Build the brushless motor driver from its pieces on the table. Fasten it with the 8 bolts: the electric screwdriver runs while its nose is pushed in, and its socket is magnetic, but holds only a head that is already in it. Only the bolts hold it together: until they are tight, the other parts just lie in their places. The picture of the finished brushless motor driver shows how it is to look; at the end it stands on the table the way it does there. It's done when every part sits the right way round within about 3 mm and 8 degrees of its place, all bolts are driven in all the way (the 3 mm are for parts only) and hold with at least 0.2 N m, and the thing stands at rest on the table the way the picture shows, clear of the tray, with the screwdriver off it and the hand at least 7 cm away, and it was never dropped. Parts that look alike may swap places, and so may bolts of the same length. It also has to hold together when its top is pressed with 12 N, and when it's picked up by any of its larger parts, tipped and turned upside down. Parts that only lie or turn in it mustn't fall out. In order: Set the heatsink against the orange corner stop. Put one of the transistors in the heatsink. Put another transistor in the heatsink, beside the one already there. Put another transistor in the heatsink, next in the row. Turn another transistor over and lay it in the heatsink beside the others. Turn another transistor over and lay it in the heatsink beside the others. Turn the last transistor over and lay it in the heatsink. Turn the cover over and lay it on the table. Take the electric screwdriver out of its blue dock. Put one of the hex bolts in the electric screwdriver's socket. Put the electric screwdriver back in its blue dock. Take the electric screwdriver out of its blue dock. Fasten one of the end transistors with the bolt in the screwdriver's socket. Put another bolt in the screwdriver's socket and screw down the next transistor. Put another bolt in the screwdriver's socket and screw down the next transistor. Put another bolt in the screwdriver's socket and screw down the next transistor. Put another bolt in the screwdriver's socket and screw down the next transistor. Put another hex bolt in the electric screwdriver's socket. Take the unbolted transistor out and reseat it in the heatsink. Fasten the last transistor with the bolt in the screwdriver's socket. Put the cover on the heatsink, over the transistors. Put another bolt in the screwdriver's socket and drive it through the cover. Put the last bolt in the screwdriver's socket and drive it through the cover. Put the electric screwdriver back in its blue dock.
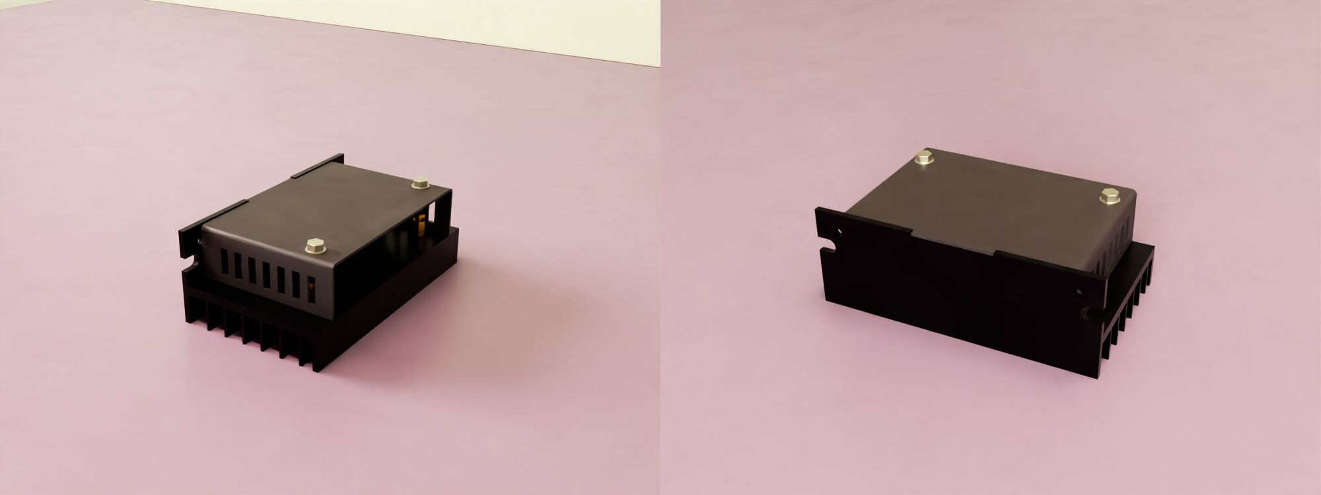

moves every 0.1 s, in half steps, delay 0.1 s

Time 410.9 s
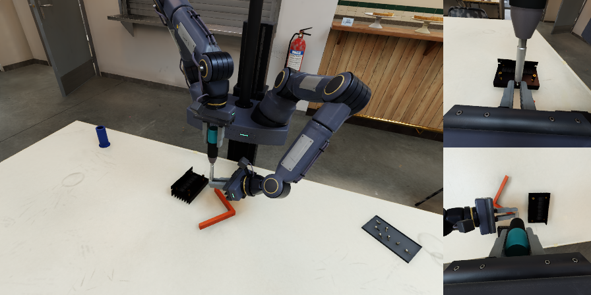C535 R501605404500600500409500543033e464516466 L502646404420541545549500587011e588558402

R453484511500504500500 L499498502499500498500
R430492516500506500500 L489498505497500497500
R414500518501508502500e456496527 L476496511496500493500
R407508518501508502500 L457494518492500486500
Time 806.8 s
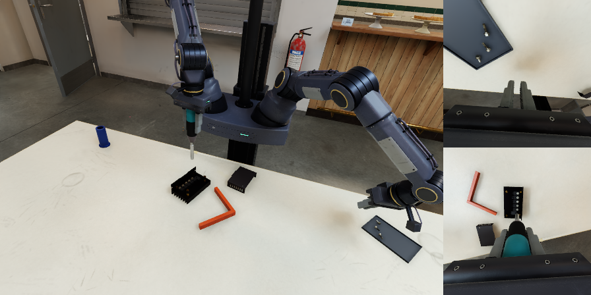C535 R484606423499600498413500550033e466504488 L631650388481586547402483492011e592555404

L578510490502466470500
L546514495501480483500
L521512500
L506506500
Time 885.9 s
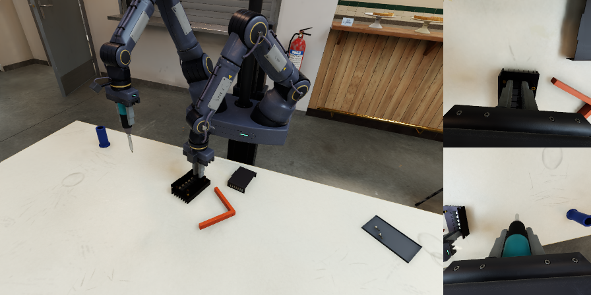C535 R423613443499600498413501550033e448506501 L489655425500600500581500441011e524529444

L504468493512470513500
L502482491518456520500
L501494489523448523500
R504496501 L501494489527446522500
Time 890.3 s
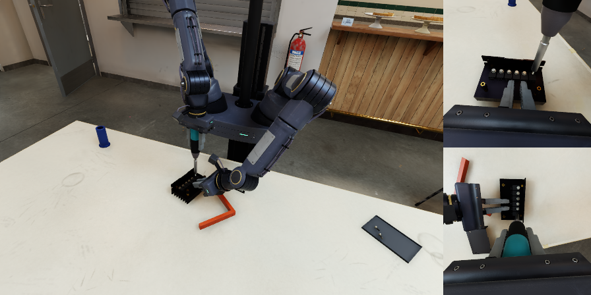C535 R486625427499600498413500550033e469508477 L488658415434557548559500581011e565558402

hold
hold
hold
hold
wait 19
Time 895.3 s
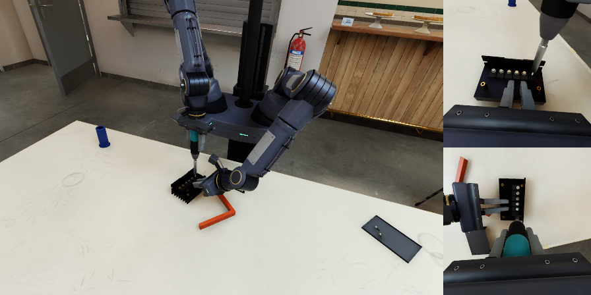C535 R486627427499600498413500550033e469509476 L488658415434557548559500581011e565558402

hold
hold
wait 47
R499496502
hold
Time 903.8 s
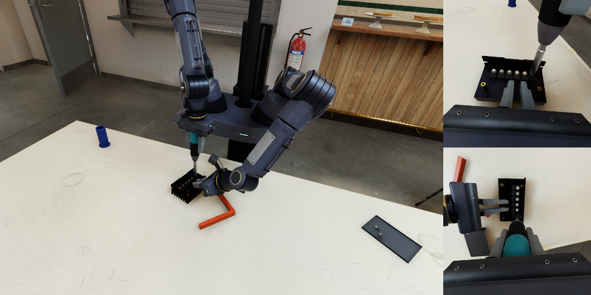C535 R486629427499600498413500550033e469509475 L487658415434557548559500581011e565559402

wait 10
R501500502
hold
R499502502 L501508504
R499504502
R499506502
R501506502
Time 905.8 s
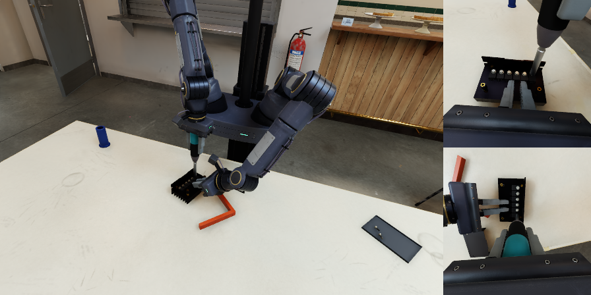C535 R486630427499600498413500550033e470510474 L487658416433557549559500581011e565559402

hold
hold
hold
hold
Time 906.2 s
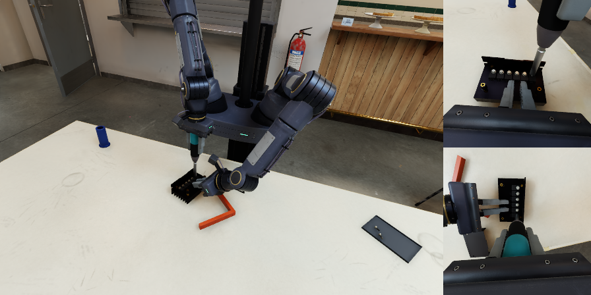C535 R486630427499600498413500550033e470510474 L487658416433557549559500581011e565559402

hold
hold
hold
hold
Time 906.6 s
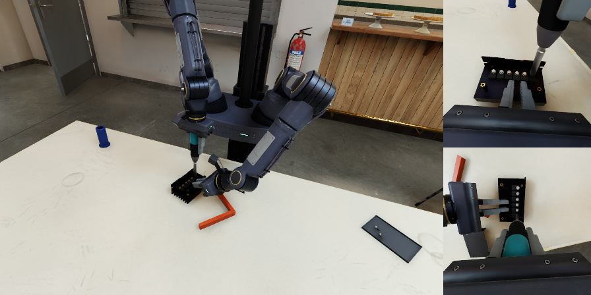C535 R486630427499600498413500550033e470510474 L487658416433557549559500581011e565559402

hold
hold
hold
R501506502
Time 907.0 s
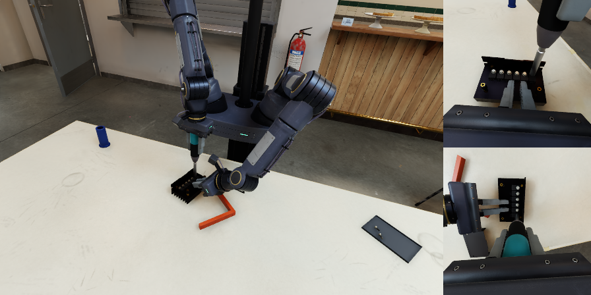C535 R486630427499600498413500550033e470510474 L487658416433557549559500581011e565559402

hold
hold
R499504502
R499506502
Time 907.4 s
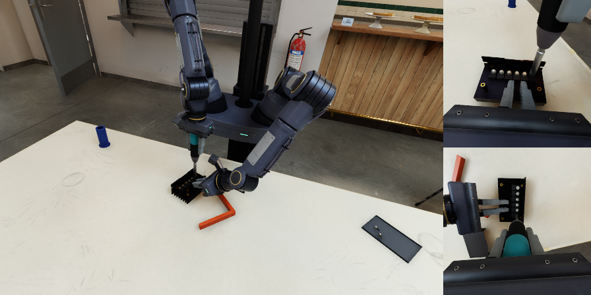C535 R486630427499600498413500550033e470510474 L487658416433557549559500581011e565559402

hold
hold
R499506502
hold
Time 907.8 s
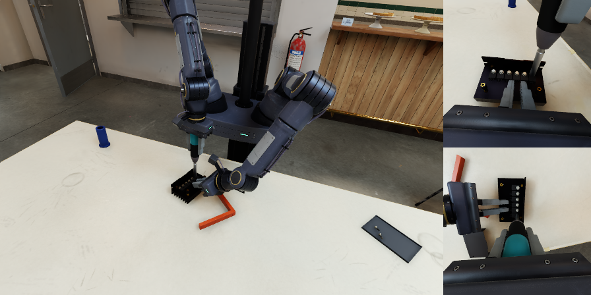C535 R486630427499600498413500550033e470510474 L487658416433557549559500581011e565559402

hold
hold
hold
hold
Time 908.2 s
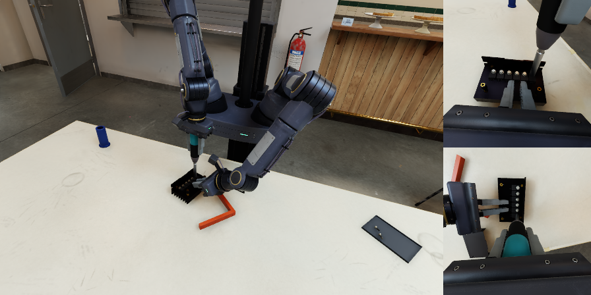C535 R486630427499600498413500550033e470510473 L487658416433557549559500581011e565559402

R501506502
hold
hold
R499506502
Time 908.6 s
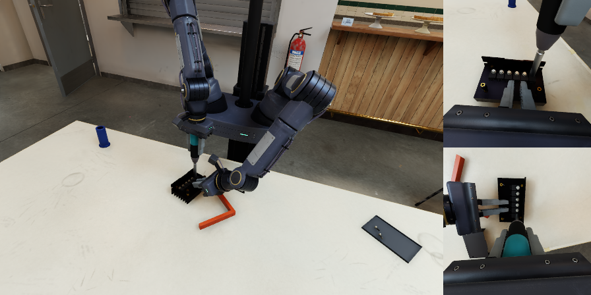C535 R486631427499600498413500550033e470510473 L487658416433557549559500581011e565559402

hold
hold
hold
hold
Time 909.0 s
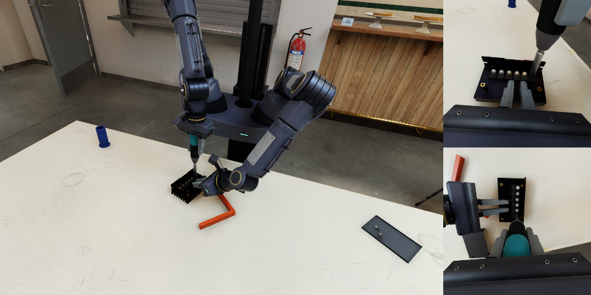C535 R486631427499600498413500550033e470510473 L487658416433557549559500581011e565559402

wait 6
R501500502
R499494502
hold
R499498502
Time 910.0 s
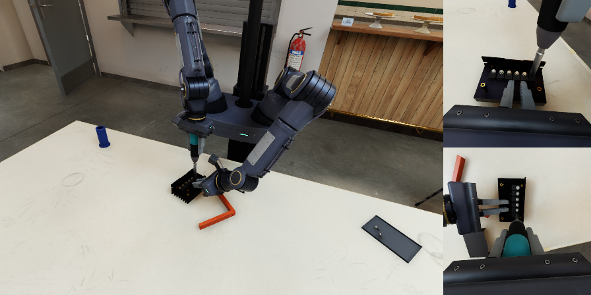C535 R486630427499600498413500550033e470510474 L487658416433557549559500581011e565559402

R501500502
hold
hold
hold
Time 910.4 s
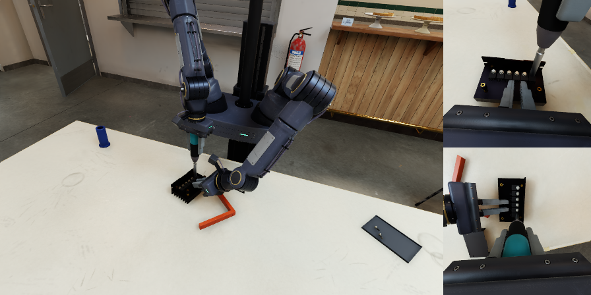C535 R486630427499600498413500550033e470510474 L487658416433557549559500581011e565559402

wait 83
R501498502
R499496502
R499490502
R499482502
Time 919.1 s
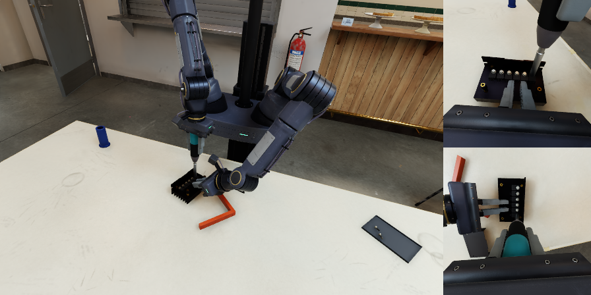C535 R486630427499600498413500550033e470510474 L487658416433557549559500581011e565559402

R501472502
R502466499
R500456500 L502506501
R499444502 L502500501
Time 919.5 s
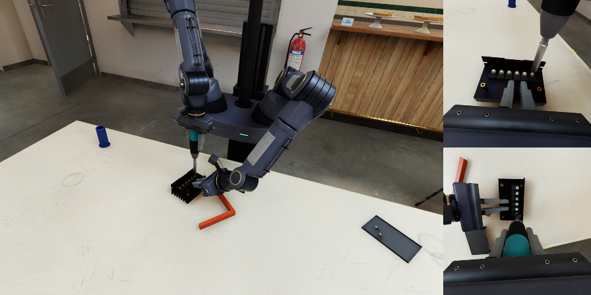C535 R486625427499600498413500550033e469508477 L487658416433557549559500581011e565559402

R499432502 L508490498
R503430503 L514474492
R505434503 L526460482
R503450503 L535456476
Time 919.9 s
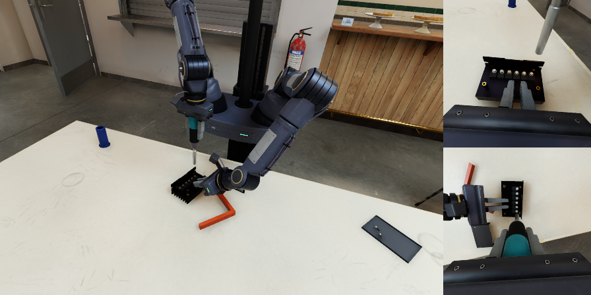C535 R486613427499600498413500550033e466505486 L489656414434557548559500581011e566556403

R501470502 L535462476
L526472482
R500494500 L518482491
hold
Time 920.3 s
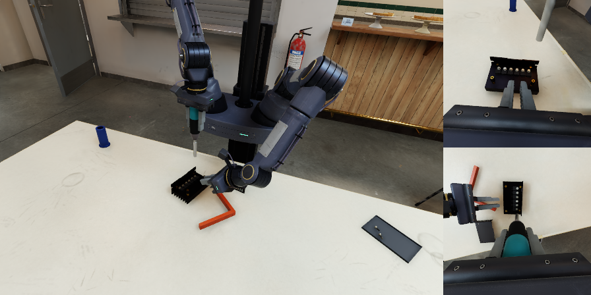C535 R486606427499600498413500550033e466503490 L495648410434558548559500581011e571550405

hold
hold
hold
hold
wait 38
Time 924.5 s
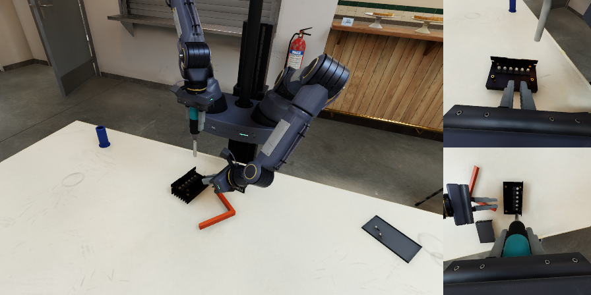C535 R486606427499600498413500550033e466503490 L496648409434557548559500581011e572549405

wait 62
R497498503 L502498501498502501540
R487498506 L503498503492506502540
R471496508 L505498505483512507540
R448496515 L508500508470522513540
R426496519 L513500509459532516540
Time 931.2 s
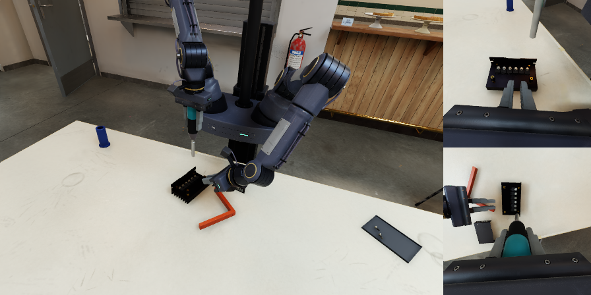C535 R483606428499600498413500550033e464503491 L497647409435559548562506578019e572548405

R413498523502500499500 L516498512451540518540
R413498523 L518498512449542519540
R417498523 L520500513451544518532
R427496523 L518498514453546517500
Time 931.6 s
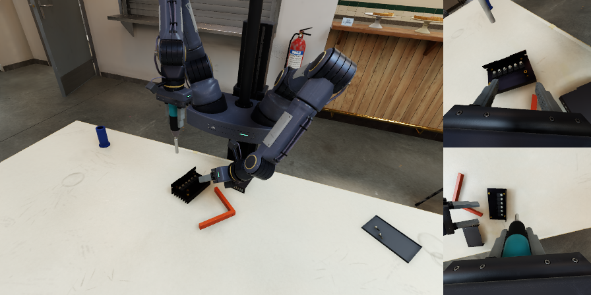C535 R466606432500600499413500550033e458503497 L500648411439566544577537552076e576545407

R445496518502500499500 L518498512455546517500
R463496510 L517500510455546517500
R483496505 L518500512454550515500
L518500512456550514500
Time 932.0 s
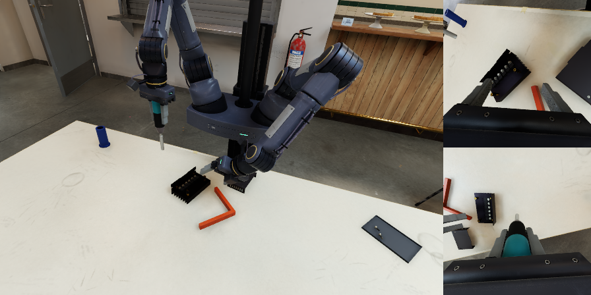C535 R455606435500600500413500550033e455503500 L503648413444572540582556515094e580542408

L518498512456550514500
L518500514458550514500
L518498512460552511500
L518498512462554511500
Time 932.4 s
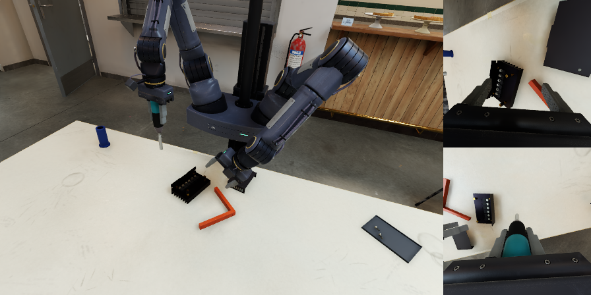C535 R453606435500600500413500550033e455503501 L507648416450579535569561461094e582539410

L518498512461556509500
L520498511463554508500
L518498512465556508500
L518498512465558508500
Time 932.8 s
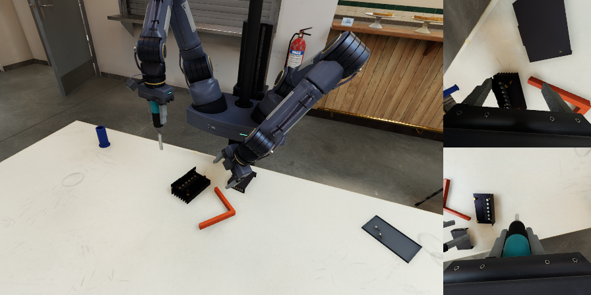C535 R453606435500600500413500550033e455503501 L511648417457585530542548423094e583536412

L518498512467558507500
L518498514469558507500
L518498514469558507500
L520498513470560504500
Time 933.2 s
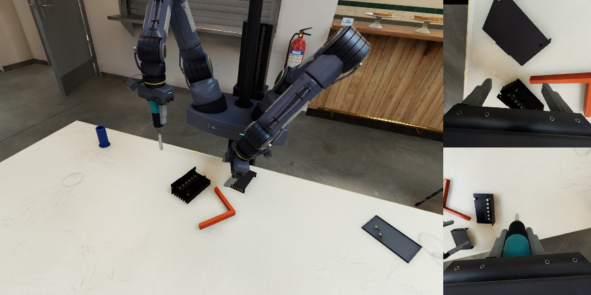C535 R454606435500600500413500550033e455503501 L514648420464590526502528404094e583533414

L520496511470562504500
L520496511471562502500
L518496512473562501500
L518498512475562501500
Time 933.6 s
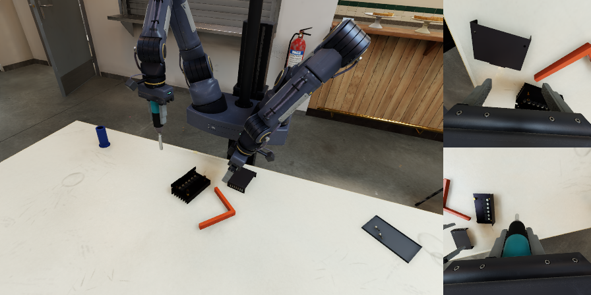C535 R454606435500600500413500550033e455503501 L518647422471594520459507409094e582530416

L520500511477564500500
L520498511477564500500
L518498512479564498500
L518496512481564497500
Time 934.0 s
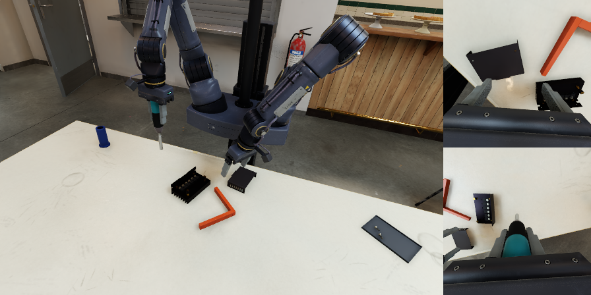C535 R454606435500600500413500550033e455503501 L522647424479597515422493437094e581528418

L518496512482564495500
L518496512482566495500
L520496511484566494500
L520496511486566494500
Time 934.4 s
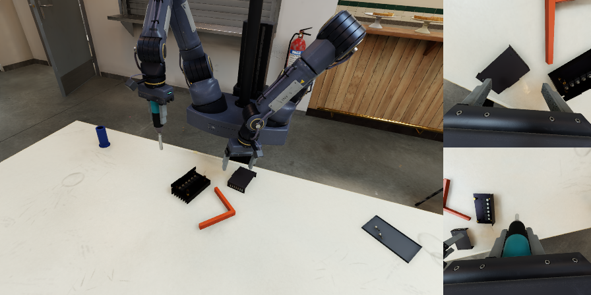C535 R454606435500600500413500550033e455503501 L525647426487599510404490475094e580526420

L520498511488566493500
L517498510488566493500
L517504510490560493500
L515510508492548492500
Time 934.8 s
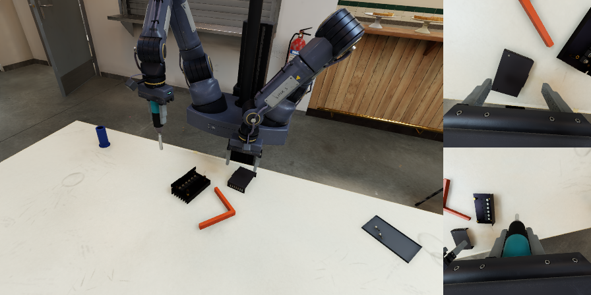C535 R453606435500600500413500550033e455503501 L529646428496600504404495529094e579525420

L508514506496528495500
L503512503
hold
hold
